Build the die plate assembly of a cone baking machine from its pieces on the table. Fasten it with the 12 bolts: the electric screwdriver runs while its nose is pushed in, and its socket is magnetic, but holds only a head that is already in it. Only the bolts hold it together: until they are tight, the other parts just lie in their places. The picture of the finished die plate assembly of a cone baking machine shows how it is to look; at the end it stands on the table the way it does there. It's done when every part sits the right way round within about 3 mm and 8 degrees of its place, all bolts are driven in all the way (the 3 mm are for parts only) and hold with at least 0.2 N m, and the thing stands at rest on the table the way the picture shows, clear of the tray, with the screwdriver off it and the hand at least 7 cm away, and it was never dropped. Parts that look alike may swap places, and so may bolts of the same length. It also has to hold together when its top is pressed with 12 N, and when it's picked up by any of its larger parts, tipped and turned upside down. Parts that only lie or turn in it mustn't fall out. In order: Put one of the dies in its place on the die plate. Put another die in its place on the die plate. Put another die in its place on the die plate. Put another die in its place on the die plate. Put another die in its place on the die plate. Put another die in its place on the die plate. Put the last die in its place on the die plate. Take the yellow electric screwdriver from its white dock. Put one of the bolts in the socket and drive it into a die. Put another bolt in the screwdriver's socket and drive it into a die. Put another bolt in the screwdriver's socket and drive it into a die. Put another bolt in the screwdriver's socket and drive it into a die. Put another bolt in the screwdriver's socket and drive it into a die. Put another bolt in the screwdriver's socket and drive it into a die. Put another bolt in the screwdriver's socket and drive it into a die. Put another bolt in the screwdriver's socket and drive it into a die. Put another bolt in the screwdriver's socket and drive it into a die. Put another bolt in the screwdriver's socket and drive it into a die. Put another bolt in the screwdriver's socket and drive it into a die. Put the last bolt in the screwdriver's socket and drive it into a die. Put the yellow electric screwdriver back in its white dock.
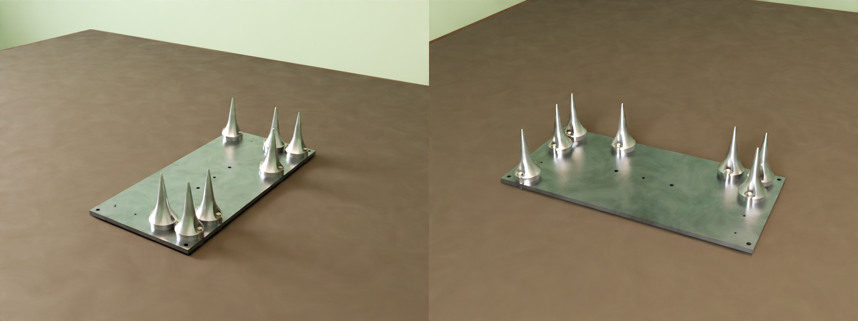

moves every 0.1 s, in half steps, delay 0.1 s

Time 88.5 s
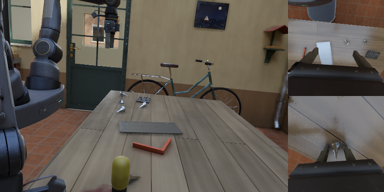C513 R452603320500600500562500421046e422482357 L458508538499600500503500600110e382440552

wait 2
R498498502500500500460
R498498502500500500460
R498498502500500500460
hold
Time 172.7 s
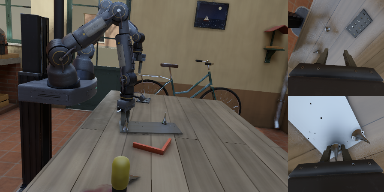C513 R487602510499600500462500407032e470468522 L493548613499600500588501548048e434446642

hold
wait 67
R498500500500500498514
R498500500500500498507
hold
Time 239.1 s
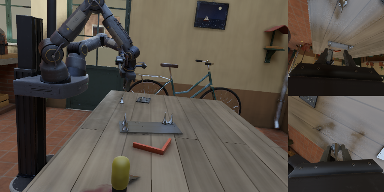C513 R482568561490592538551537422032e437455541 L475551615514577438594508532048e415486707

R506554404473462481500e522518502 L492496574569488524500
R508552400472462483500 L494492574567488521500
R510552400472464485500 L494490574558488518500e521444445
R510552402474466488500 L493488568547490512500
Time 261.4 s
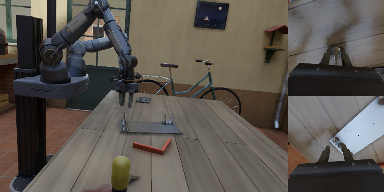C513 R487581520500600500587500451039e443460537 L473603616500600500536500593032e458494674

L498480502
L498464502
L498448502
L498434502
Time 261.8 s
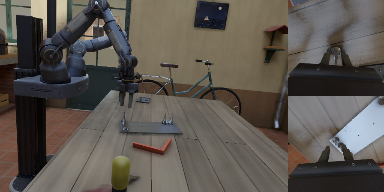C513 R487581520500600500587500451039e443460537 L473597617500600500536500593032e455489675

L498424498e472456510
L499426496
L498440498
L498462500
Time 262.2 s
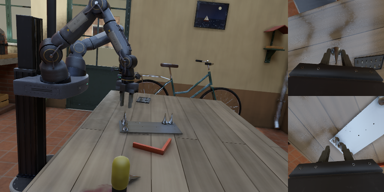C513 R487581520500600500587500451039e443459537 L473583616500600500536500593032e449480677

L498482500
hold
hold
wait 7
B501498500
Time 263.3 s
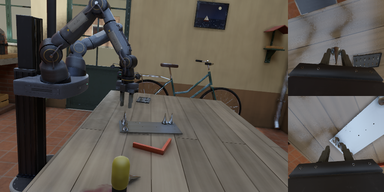C513 R487581520500600500587500451039e443459537 L473581616499600500536500593032e448478677

B502491500
B505480500
B508469499
B510459499
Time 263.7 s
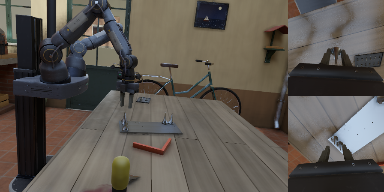C513 R488581515500600500587500451039e445460530 L474581611499600500536500593032e450478669

B512450499
B514443500
L498498498 B516439499
B517434499
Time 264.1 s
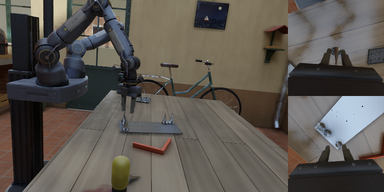C513 R492581493500600500587500451039e449460507 L479581589499600500537500593032e455478646

B517433499
B517432499
B517432498
B516436498
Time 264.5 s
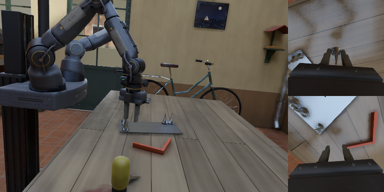C513 R497581464500600500587500450039e455459478 L485581561499600500537500593032e461478617

B514443499
B513449500
B511457500
B509466499
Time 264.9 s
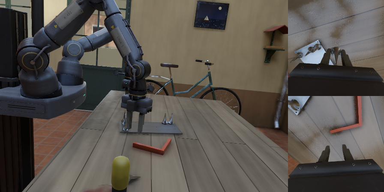C513 R502581440500600500587500450039e459459456 L489581537499600500537500593032e465478595

B505478499
B503488500
hold
hold
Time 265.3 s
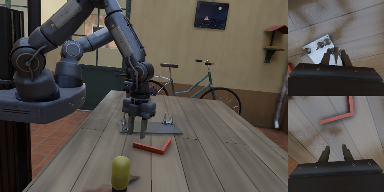C513 R503581431500600500587500450039e460459450 L491581528499600500537500593032e467478589

hold
hold
hold
hold
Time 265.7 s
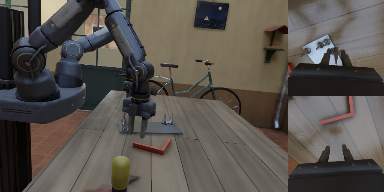C513 R504581432500600500587500450039e460459450 L491581528499600500537500593032e467478589

hold
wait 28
R496494512504496501517 L500492490494500499500
R492488533512490502500 L501480472486500498500
R489480557524482502500 L502470452470500495500
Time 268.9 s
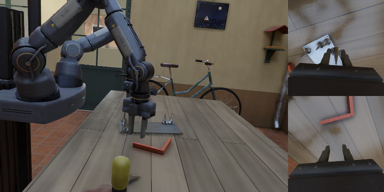C513 R503580433500600502588501452039e459459449 L491580527500600498537502593032e466478590

R483476576536470502500 L503462436455500493500
R480472582547462500500 L504460428443500491500e474532559
R483472580551460496500 L506458426439500490500
R485472579554460493500e498512427 L506458428438500492500
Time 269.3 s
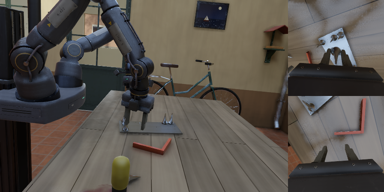C513 R500576449496596528596512474056e456457435 L492573514505594466538530587032e461483600

R485470579557460489500 L505454432443500491500
R485470579555464487500 L503458444455500493500
R486470575551470486500 L501464458468500495500
R486474571541476486500 L501474472480500497500
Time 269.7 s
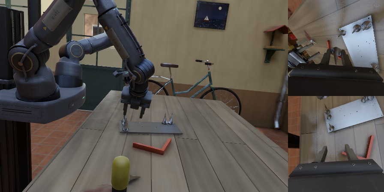C513 R497570465490580560600508505056e457461422 L494564501510575435541557572032e459493607

R489480557528486490500 L500488486
R490486539517492495500e507508497
R495492517
hold
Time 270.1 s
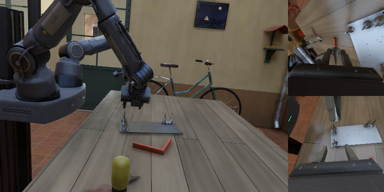C513 R495566475488568572599501516056e458463421 L494562498510571431541560568032e459495608

hold
hold
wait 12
R497498495 L498500502500502498500
R495490481491504503500 L500514510508512489500
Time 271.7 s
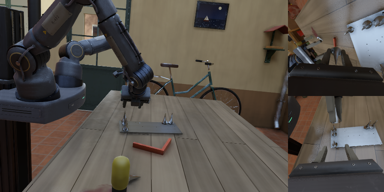C513 R496566475488568572599501515056e458463420 L494562499510571431542560568032e459495608

R492480464483510505500 L505530519518526479500
R488472449468518511500 L508538524525540470500e515520494
R484472439457526513500 L510536524528550464500
R482468434451534514500 L512534526531556462500
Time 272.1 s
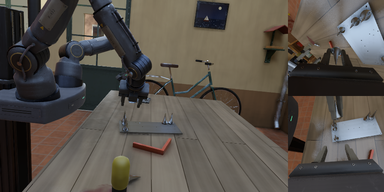C513 R494562466491581558600509502056e449454425 L496569503508580440569539561032e462498607

R482468434449536514500 L510532526532558465500
R482468434447538512500 L510530524532560467500
R483466432446540507500 L510530524532560469500e524504476
R483466432451540502500 L509528522531560473500
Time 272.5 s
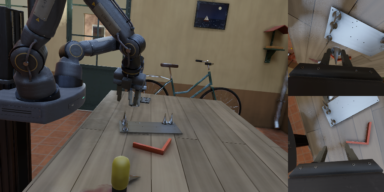C513 R490555452496596527595512471056e437444434 L498576508506590456595509530032e466499603

R484466435455536501500 L509526522530562477500
R484470439464530500500 L508526524530566481500e523506473
R486474449474520498500 L508526526529566483500
R489484468486510498500 L506528525529568484500
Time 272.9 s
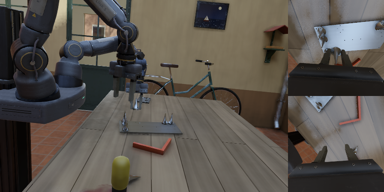C513 R488549440500600502586501450056e427440439 L500582513503596474598493484032e471499597

R494492487494504501500 L506530523528568488500e525508470
L508534524528568492500
L510534526525566494500
L508534524523558498500e521518473
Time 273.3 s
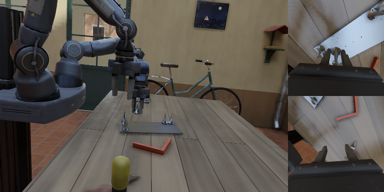C513 R487548438500600500586500448056e427439439 L503589518500600492579495439032e476501591

L505534519518546499500
L504536513510530500500
L503534507504514501500
L500520502502504500500
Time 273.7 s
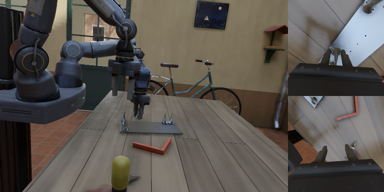C513 R487548438500600500586500448056e427439439 L504597522499600501562501422032e479505588

L498506500
L498498500
hold
hold
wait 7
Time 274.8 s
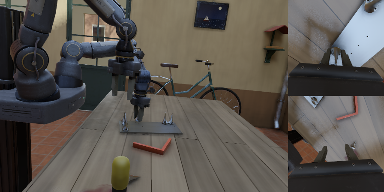C513 R487548438500600500586500448056e427440439 L504598522499600501562501421032e479506587

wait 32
L498500500
L500506500498500500500
L500508500
L498510502
L498506500
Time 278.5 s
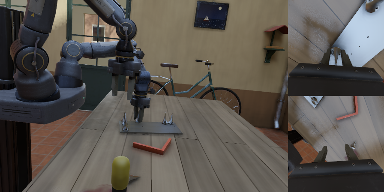C513 R487548438500600500586500448056e427440439 L504600522499600500562501421032e479507587

L498504500
L500502500
L498504500
L498504500
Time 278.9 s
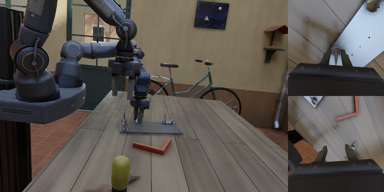C513 R487548438500600500586500448056e427440439 L504601522499600500562501421032e479508587

L498504498
hold
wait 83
L498504498498500500514
L498504498498500500507
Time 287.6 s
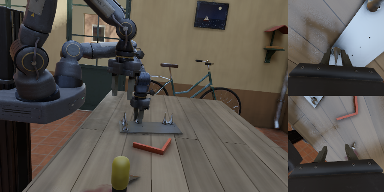C513 R487548438500600500586500448056e427440439 L504601522499600500562501421032e479508587

hold
hold
hold
hold
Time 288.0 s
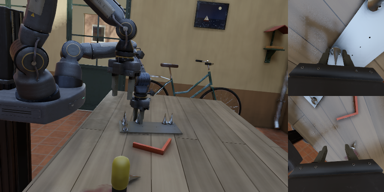C513 R487548438500600500586500448056e427440439 L504602521499600500562500421039e479508587

R500506490500502498490e509500508 L498488502
R503518472500504498500 L500470502e495486505
R509536455500508500500 L500450502
R514556439500512500500 L498436500
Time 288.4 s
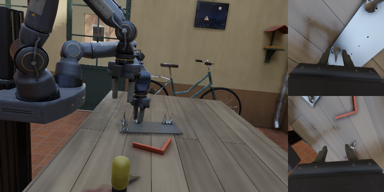C513 R488552433500600500584500446046e431441440 L504596522499600500562500421039e478505588

R520566430500518500500 L498428500e487460506
R520568426500522500500 L498424498
R520566426500524498500 L498440498
R518564426498526498500 L498470498
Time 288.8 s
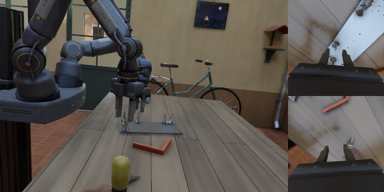C513 R493566419500600500575500434046e445448436 L504582521500600500562500421039e475496589

R520564428498526500500
R521566433500524500500 L498500500
R519568432500520498500
R517568434500518498500
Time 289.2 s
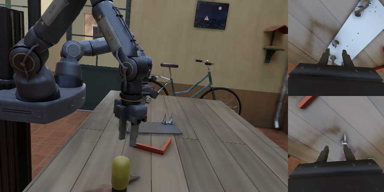C513 R497580404499600500563500422046e457459429 L504582521499600500562500421039e475496589

R511560445500512498500
R506548463498508498500
R501530480
R501512494
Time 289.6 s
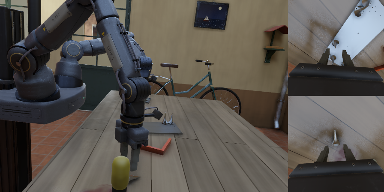C513 R499591395500600500558500418046e463468422 L504582521499600500562500421039e475496589

R498502500500500500500
hold
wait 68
R498506502
R495524503
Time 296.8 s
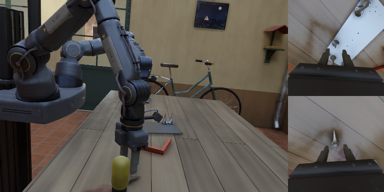C513 R499592395500600500558500418046e463469422 L504582521499600500562500421039e475496589

R493538503
R496542501e523534496
R498534500
R498522500500500500500
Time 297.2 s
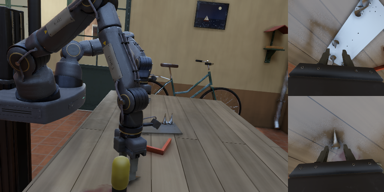C513 R499599396500600500558500418046e467474421 L504582521499600500562500421039e475496589

R498514500
R498508500
R496506499
hold
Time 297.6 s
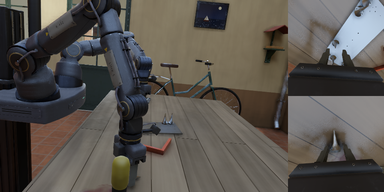C513 R499602395500600500558500418046e468476420 L504582521499600500562500421039e475496589

hold
R498498502500500500460
R498498502500500500460
R500498500500500500460
R500498500
R498498500500500500460
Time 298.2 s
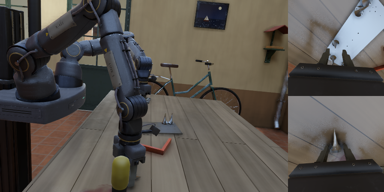C513 R499603395500600500558500418034e468476420 L504582521499600500562500421039e475496589

hold
hold
R498490502
R500480502
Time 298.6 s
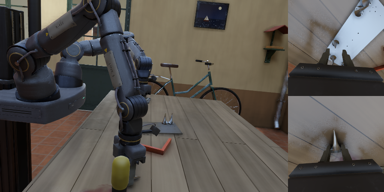C513 R498602395499600500558500418032e468476420 L504582521499600500562500421039e475496589

R500462500
R498448498
R498438500
R498440502
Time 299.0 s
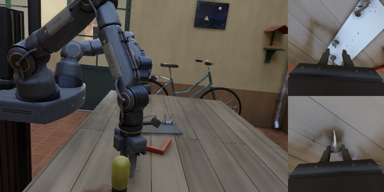C513 R498593395500600500558500418032e464469422 L504582521499600500562500421039e475496589

R496458499
hold
hold
hold
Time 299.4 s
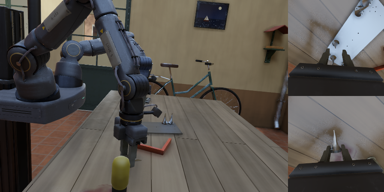C513 R498588395499600500558500418032e461466423 L504582521499600500562500421039e475496589

hold
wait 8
R500494510502498500500 L498490500500492500505
R501490533506496499500 L499472496496476501500e495492505
R500482559511494496500 L498454489491460505500
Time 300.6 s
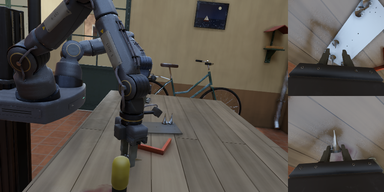C513 R498587398499600502559502419032e461465423 L504579521499600499567500426044e475495590

R498476585517490493500 L494450485487442508500
R494472600526486490500e467474492 L493452483484432510500
R494468609535482487500 L495452483484428512500
R498468609537480484500 L495454483486430514500e484484512
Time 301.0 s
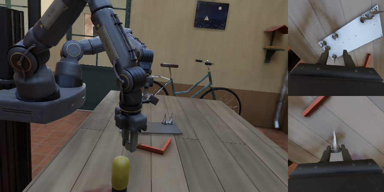C513 R498582417505598519566511426032e454459422 L503569517496599487593499463044e471490592

R500466609542478481500 L493456483485430518500
R500466613544476477500 L493458483484428522500
R498464611545476473500 L495458483486428522500
R496462609545476471500e483518444 L495458483488432524500e487484508
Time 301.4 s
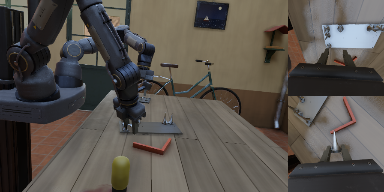C513 R498575441514586548580519443032e447459411 L502560514492596474598512514044e467485594

R496458609545478471500 L494460485488432526500
R500458613546480469500 L494460487487432530500
R501458616544482467500 L492456487489432533500
R501456616540484466500 L492452485491434533500
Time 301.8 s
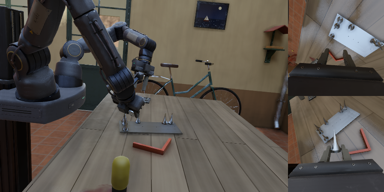C513 R498567464521563575591516461032e446465400 L501552510489592461576533556044e463481596

R499454615538488468500 L491448482490436535500e484480501
R495456615533490471500 L491446482490440535500
R493462604528494476500e530574468 L495446483492448533500
R495468590521496481500 L496456485494462525500
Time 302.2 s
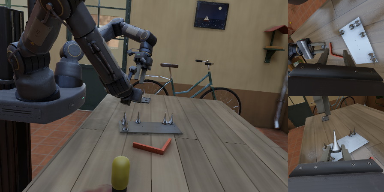C513 R498559487526539588595504470032e451479392 L500541507486586451536551578044e459475595

R499476569514496486500 L496480487495478515500
R501484545510498491500 L493500491499490508500
R500492522 L495504495
hold
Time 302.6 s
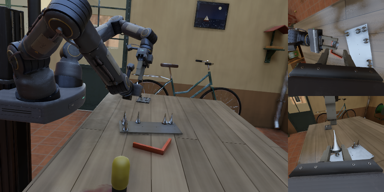C513 R498555497526531591596500472032e455487390 L500539505485584448523554581044e459474595

hold
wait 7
L498500500
L495514491498500500500
L491534482498500498500
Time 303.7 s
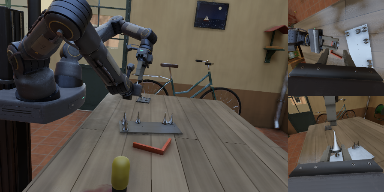C513 R498555497526531591596500472032e455488390 L500539505485584448523554581044e460475595

R498498502 L490548472
L491554466498500498500
L491546466e531526485
L492536472
